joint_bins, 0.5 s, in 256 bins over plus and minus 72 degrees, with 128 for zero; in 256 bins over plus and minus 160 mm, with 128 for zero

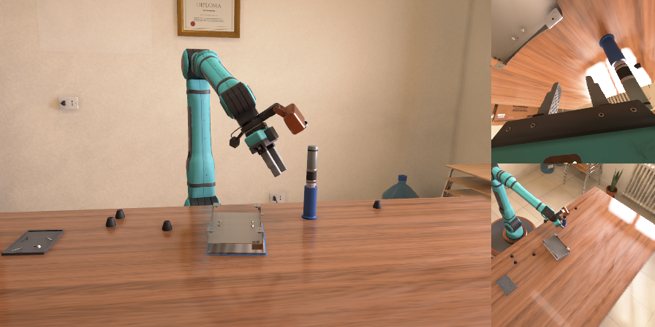R joints 18 -12 119 33 55 -66, 602 -70 171, 46 32 -83, -55 84 1, 48. Base. Camera 1427 -801 418, -78 58 -21, 59 80 2

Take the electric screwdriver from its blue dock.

98 132 106 82 161 219 111 128 128 128
